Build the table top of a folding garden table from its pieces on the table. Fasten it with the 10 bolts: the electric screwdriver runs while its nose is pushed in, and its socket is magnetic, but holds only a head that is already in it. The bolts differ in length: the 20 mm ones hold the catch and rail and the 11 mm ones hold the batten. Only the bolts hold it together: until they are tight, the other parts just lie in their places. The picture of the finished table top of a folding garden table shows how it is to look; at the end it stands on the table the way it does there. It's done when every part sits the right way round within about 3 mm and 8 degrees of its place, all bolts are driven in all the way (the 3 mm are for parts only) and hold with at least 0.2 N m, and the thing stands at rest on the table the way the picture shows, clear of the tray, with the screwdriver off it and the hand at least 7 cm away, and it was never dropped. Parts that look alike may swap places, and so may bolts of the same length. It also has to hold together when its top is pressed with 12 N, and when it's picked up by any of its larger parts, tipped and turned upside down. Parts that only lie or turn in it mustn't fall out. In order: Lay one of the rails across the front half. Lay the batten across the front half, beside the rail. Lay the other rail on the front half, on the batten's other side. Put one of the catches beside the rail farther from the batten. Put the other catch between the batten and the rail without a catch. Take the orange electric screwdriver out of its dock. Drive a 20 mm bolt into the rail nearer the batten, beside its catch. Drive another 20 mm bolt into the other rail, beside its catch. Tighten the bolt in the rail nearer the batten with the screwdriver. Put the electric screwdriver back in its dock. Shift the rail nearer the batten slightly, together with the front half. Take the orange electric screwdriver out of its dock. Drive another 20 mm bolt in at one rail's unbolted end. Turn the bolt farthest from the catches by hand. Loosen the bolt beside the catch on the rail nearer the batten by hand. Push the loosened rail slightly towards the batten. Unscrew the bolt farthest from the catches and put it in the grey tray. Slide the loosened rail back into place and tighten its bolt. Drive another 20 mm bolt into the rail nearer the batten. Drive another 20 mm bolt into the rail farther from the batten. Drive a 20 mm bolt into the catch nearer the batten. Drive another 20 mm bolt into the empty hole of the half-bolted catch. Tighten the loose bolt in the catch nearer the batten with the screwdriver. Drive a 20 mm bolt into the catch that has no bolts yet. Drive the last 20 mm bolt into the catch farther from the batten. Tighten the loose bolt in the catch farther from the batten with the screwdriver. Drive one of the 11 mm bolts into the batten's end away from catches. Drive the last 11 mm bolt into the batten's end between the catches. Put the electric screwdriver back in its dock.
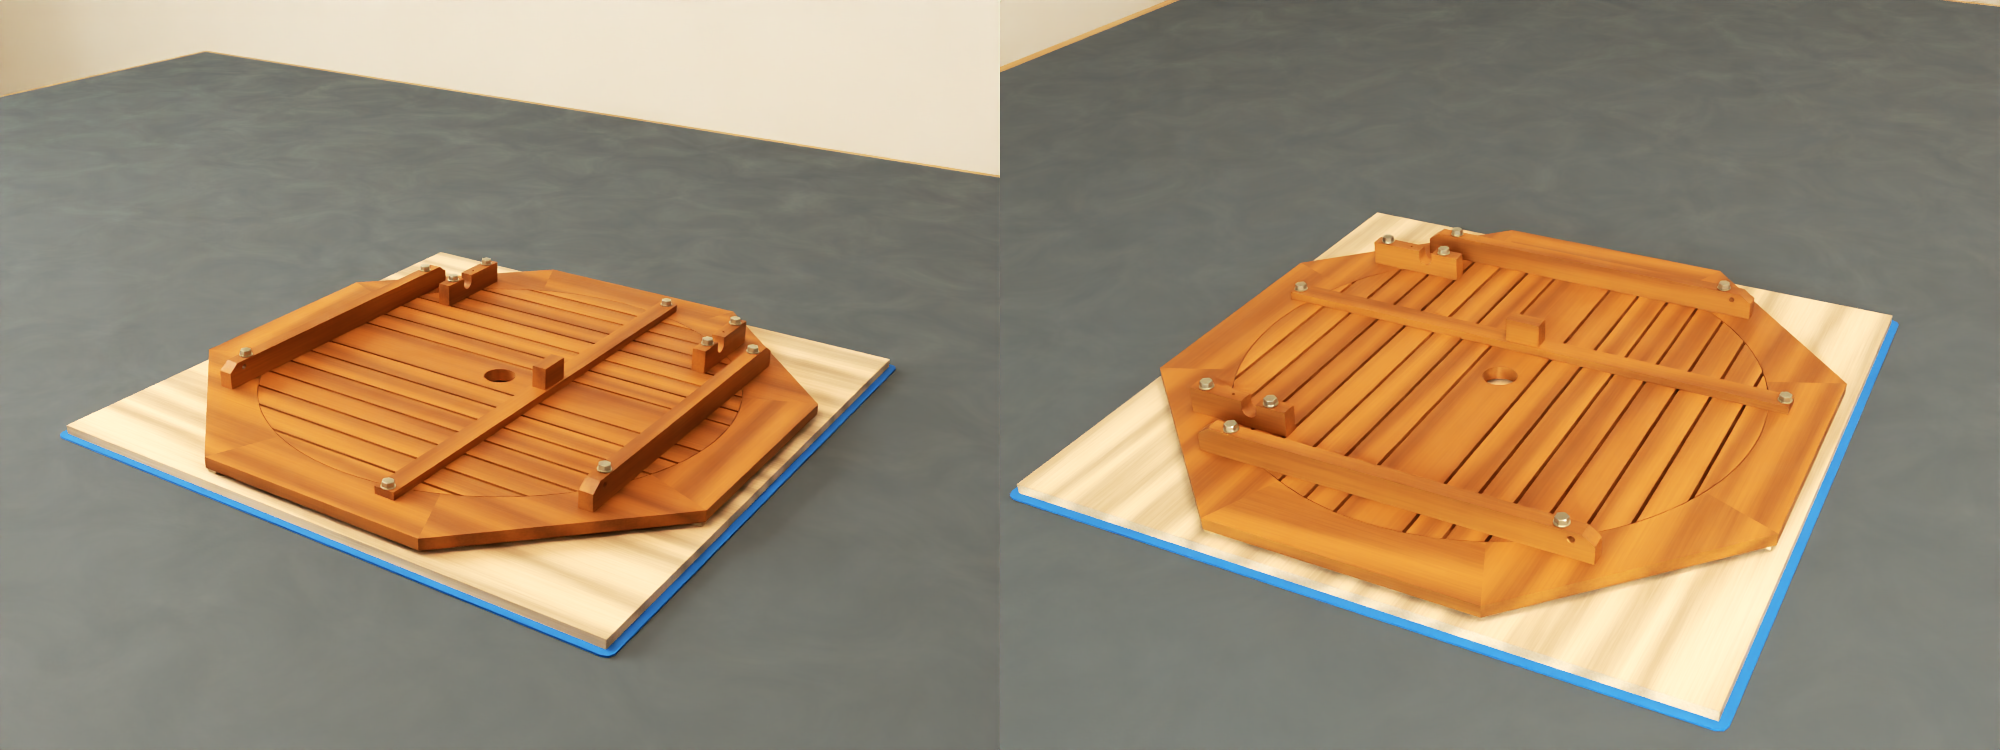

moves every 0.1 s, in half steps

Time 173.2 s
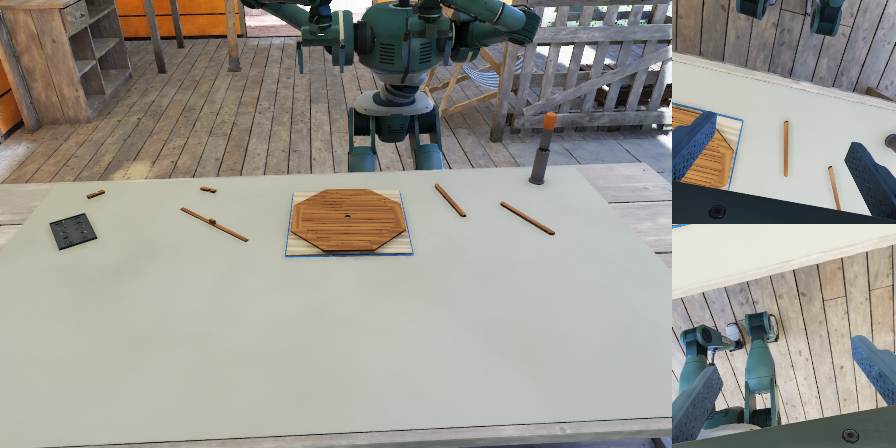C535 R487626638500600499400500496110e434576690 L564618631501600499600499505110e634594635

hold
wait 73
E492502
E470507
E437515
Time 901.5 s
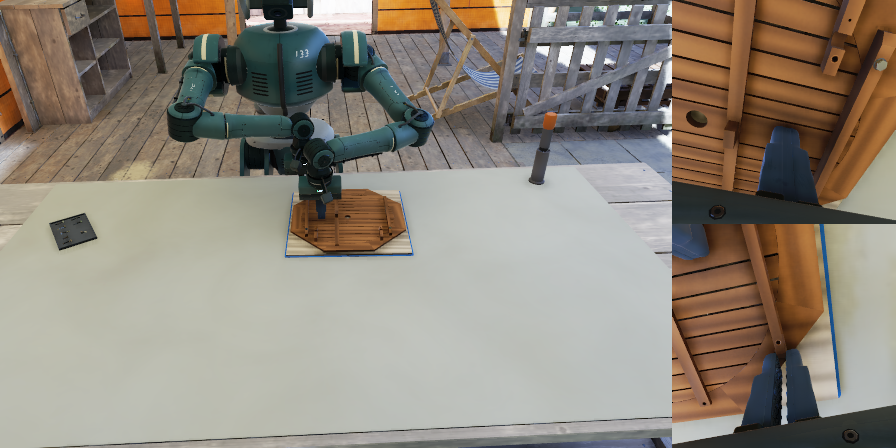C535 R476697574503600500400503496006e403631557 L489698548500598522400500499000e553645576

hold
hold
hold
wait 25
R508490494
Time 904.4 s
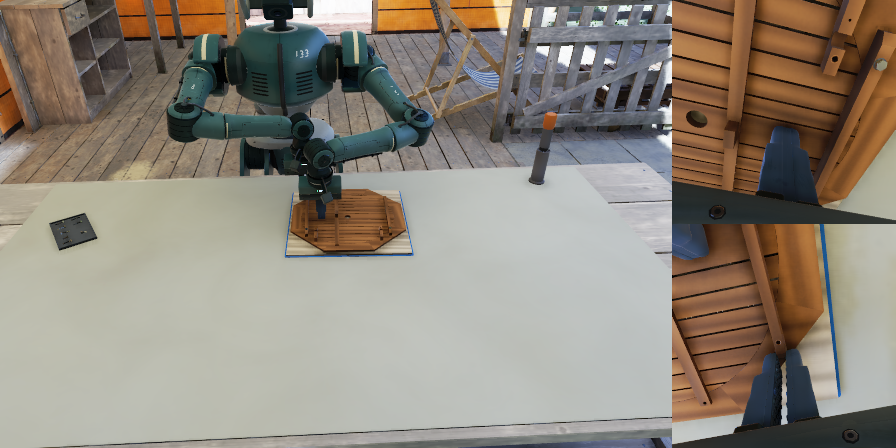C535 R476697574503600500400503496006e403631557 L489698548500598522400500499000e553645576

R506492494498498502500
R504496496498498504500
R502500496498500502500
R500502496
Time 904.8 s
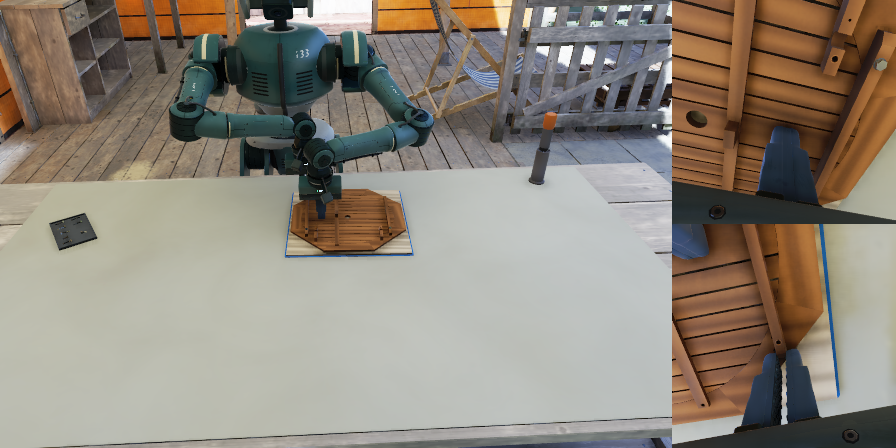C535 R476697574501600499400501496006e404631557 L489698548499598522400500499000e553645576

hold
hold
hold
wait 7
R500502496502500500514
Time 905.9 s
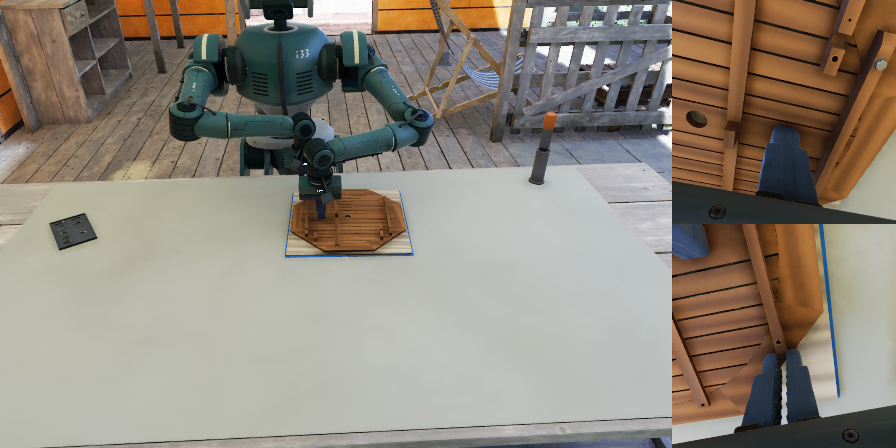C535 R476697574501600499400501496006e404631557 L489698548499598521400500499000e553645576

R500502496502500500512
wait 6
R500502496500500500500
hold
hold
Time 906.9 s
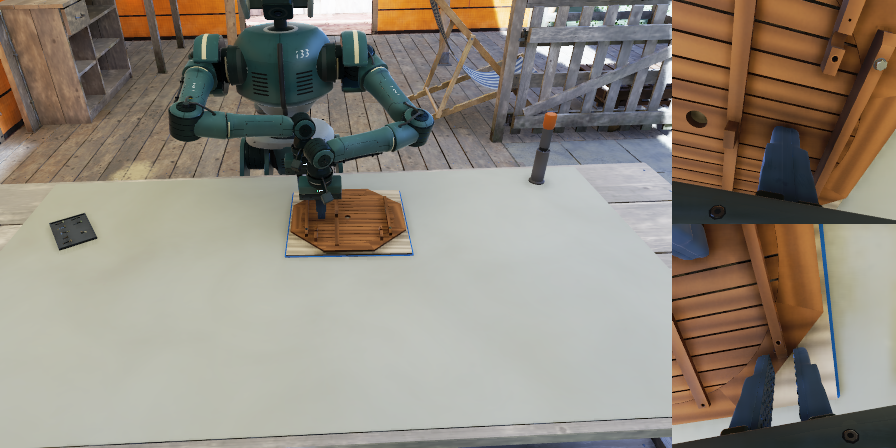C535 R476697574501600499400501496018e404631557 L489698548499598521400500499000e553645576

hold
R500502492
R501504488
R501506486
R501506484
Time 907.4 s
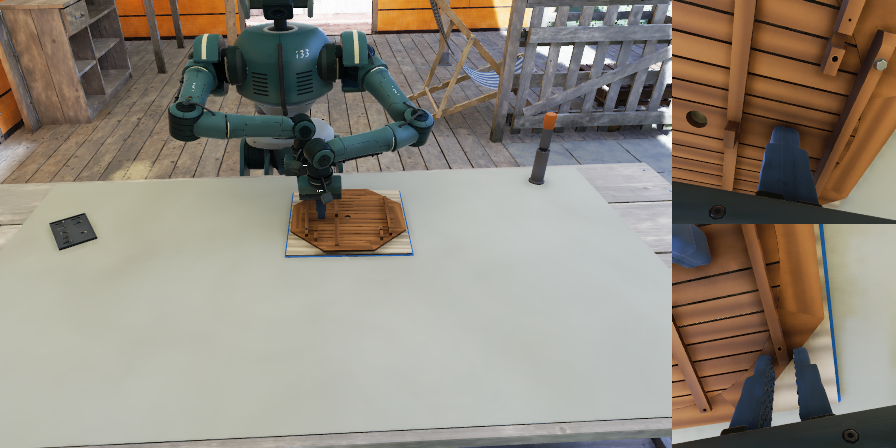C535 R476697572501600499400501496018e403631557 L489698548499598521400500499000e553645576

R501508484
R501508486
R500508490
R500506492
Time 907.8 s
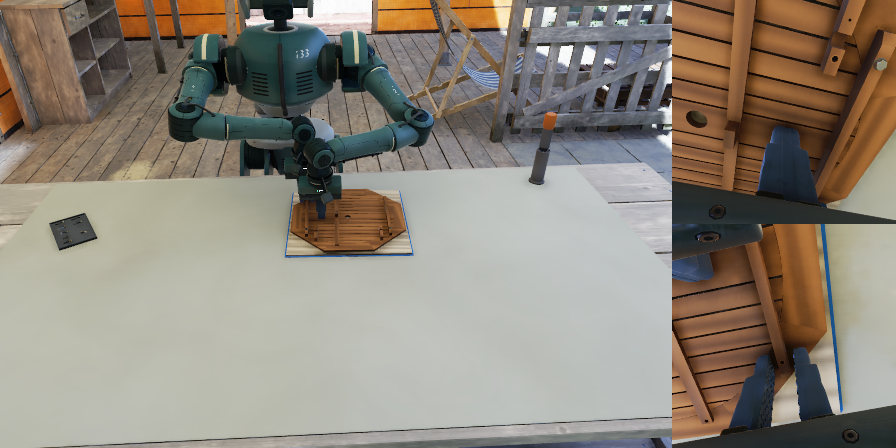C535 R476698570501600499400501496018e403631557 L489698548499598521400500499000e553645576

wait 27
R500504498
hold
R502504496
R502504496500500502482
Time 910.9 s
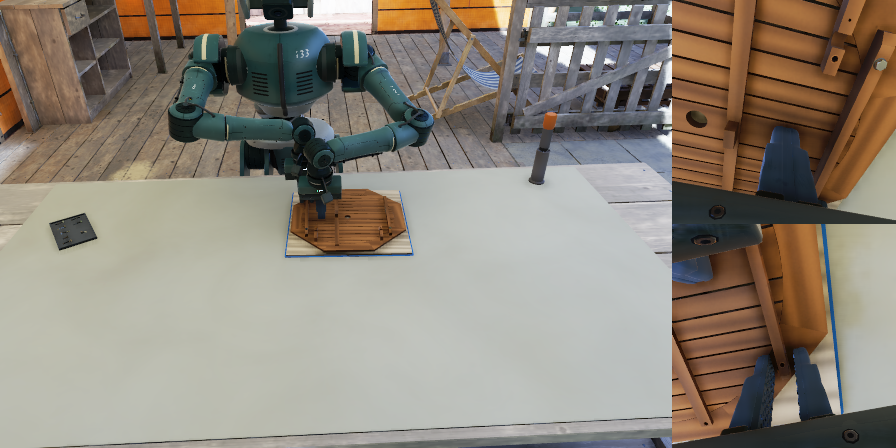C535 R476699570501600499400501496018e403631557 L489698548499598521400500499000e553645576

hold
hold
hold
hold
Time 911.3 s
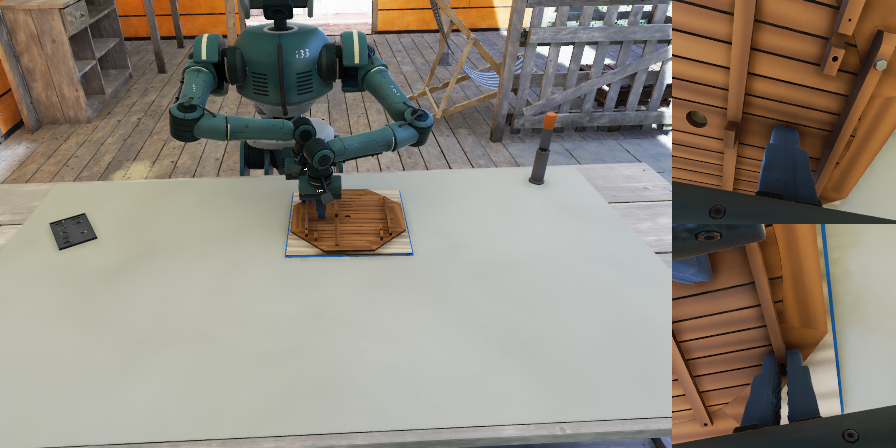C535 R476699570500600499400500496007e404631557 L489698548499598521400500499000e553645576

hold
hold
hold
hold
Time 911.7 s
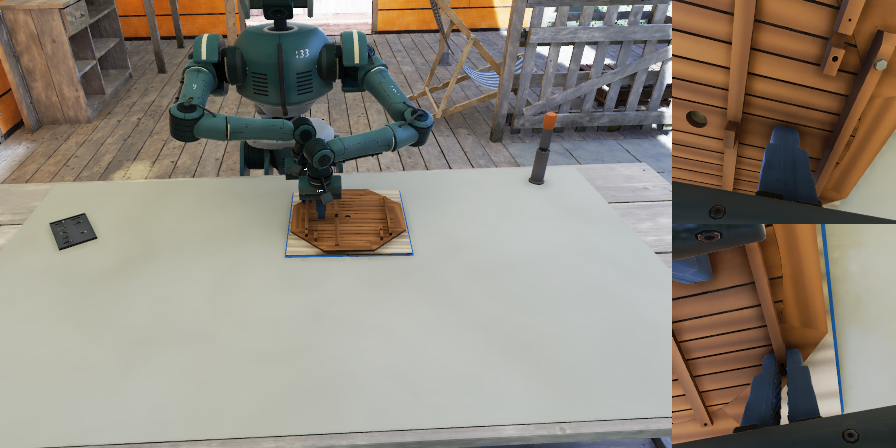C535 R476699570500600499400500496007e404631557 L489698548499598521400500499000e553645576

hold
hold
hold
hold
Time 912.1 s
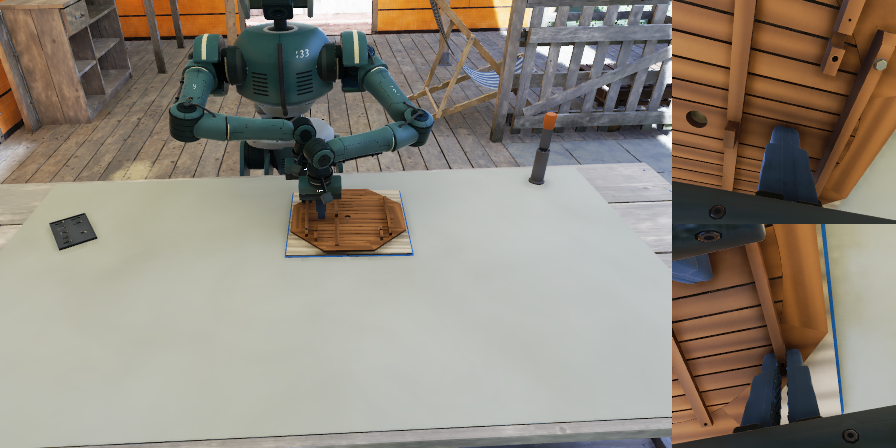C535 R476699570500600499400500496007e404631557 L489698548499598521400500499000e553645576

hold
hold
hold
hold
